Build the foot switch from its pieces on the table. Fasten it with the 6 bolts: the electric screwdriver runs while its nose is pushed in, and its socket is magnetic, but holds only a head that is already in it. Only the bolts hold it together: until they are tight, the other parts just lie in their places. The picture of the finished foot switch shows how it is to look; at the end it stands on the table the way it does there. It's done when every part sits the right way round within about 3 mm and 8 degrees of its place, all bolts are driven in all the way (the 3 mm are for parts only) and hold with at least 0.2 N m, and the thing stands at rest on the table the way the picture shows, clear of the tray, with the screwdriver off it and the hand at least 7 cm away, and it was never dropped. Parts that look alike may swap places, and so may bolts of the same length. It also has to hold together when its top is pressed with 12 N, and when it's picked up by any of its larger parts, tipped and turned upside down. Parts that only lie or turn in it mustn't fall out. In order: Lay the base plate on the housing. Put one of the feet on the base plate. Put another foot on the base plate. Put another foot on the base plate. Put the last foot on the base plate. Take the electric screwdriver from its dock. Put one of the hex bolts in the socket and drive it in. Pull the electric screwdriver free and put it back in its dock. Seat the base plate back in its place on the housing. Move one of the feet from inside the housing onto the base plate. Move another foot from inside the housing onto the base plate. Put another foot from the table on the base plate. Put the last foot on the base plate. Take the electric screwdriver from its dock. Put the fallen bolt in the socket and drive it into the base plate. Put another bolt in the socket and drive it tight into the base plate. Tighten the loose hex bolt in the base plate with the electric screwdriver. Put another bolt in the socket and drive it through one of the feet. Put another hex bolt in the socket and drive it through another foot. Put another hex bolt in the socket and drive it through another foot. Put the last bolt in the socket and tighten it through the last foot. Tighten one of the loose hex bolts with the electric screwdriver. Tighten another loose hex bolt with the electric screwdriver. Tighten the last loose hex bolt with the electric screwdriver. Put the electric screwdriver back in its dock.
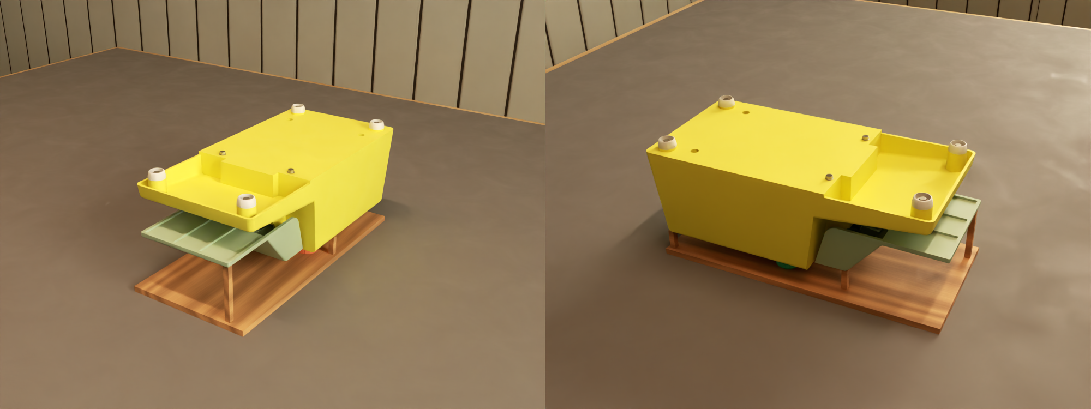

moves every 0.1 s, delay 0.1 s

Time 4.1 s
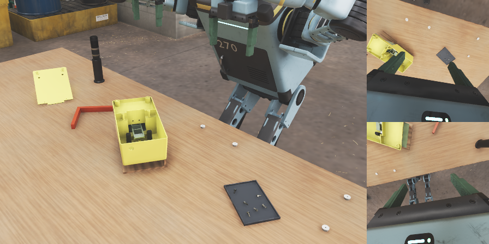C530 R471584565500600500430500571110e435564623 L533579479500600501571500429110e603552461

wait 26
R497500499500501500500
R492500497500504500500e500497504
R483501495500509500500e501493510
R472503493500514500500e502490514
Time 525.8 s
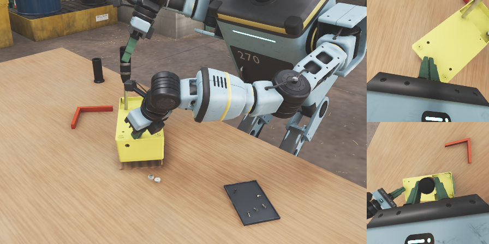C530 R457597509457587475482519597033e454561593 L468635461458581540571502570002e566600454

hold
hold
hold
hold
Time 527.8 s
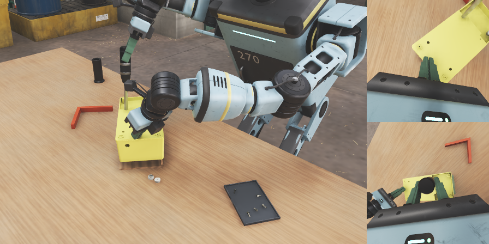C530 R457597509457587475482519597033e454561593 L468635461458581540571502570002e566600454

hold
hold
R499502497496499497531
hold
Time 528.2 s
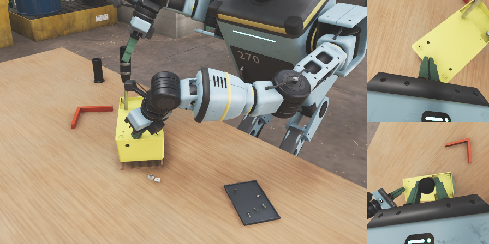C530 R457597509457587475482519597033e454561593 L468635461458581540571502570002e566600454

hold
hold
hold
hold
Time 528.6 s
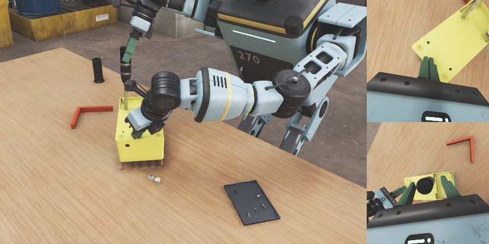C530 R457597508459587472482522596064e454561595 L468635461458581540571502570002e566600454

hold
hold
hold
hold
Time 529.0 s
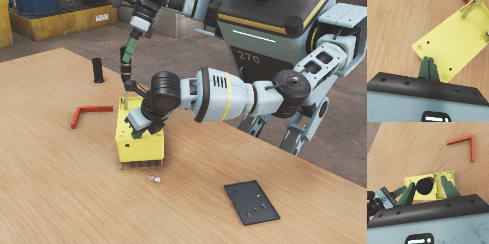C530 R457597508459587472482523596064e454562595 L468635461458581540571502570002e566600454

hold
hold
hold
hold
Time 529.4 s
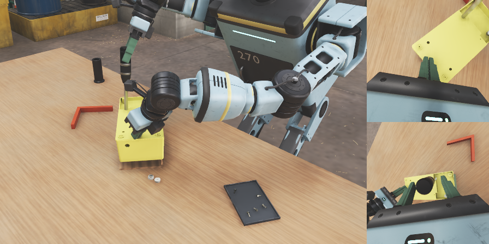C530 R457597508459587472482523596064e454562595 L468635461458581540571502570002e566600454

hold
hold
hold
hold
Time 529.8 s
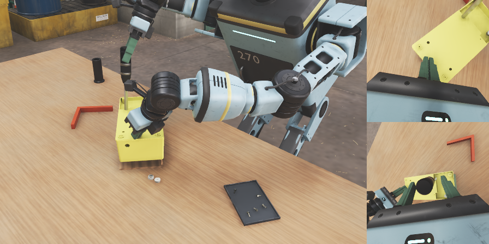C530 R457597508459587472482523596064e454562595 L468635461458581540571502570002e566600454

hold
hold
hold
hold
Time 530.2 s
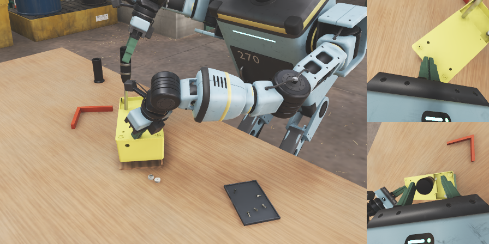C530 R457597508459587472482523596064e454562595 L468635461458581540571502570002e566600454

hold
hold
hold
hold
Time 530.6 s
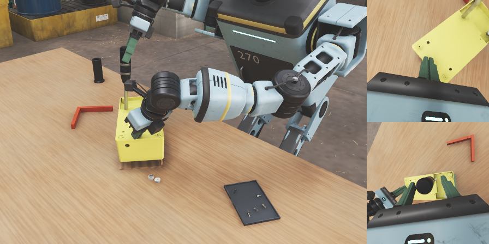C530 R457597508459587472482523596064e454562595 L468635461458581540571502570002e566600454

hold
hold
hold
hold
